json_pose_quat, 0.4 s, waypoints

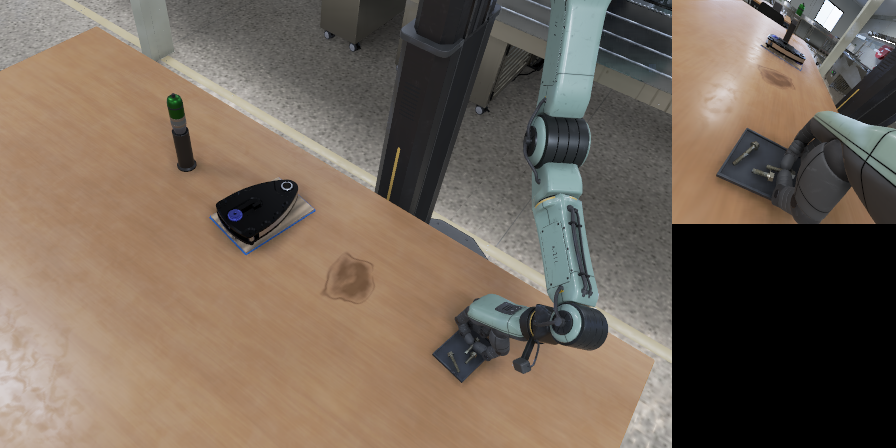R 285 -446 0, -2 -8 -100, -96 29 0, 0, tips 22 45 128, 25 64 130, 8 54 76, -14 52 68. Base. Camera 320 -1067 998, -34 53 -77, 79 61 7
{"arm": {"position": [0.285, -0.446, 0.000], "rotation": [0.033, 0.594, -0.803, 0.027], "gripper": 0.000, "thumb": [0.022, 0.045, 0.128], "index": [0.025, 0.064, 0.130], "middle": [0.008, 0.054, 0.076], "ring": [-0.014, 0.052, 0.068]}, "base": [0.000, 0.000, 0.000]}

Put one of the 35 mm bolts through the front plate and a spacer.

{"arm": {"position": [0.283, -0.446, 0.015], "rotation": [0.027, 0.603, -0.797, 0.032], "thumb": [0.023, 0.049, 0.126], "index": [0.026, 0.059, 0.128]}}
